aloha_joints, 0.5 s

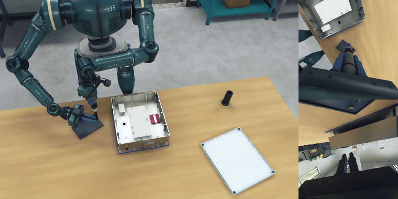R joints 29 45 -63 86 -25 33 -114, 464 -90 879, 33 92 -20, -94 34 0, 9. L joints 83 -2 -77 72 79 -101 127, 466 -79 1051, 1 1 -100, 81 -58 0, 30. Torso joints 467. Base. Camera 1213 -8 1978, -60 16 -79, 20 98 4
[1.452, -0.041, -1.346, 1.258, 1.375, -1.756, 2.217, 0.27, 0.507, 0.793, -1.097, 1.496, -0.438, 0.568, -1.986, 0.09, 0.467, 0.000, 0.000, 0.000]

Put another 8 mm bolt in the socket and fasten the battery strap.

[1.467, 0.222, -1.352, 1.546, 1.456, -1.767, 1.881, 0.00, 0.841, 0.926, -1.478, 1.580, -0.573, 0.498, -1.371, 0.09, 0.467, 0.000, 0.000, 0.000]
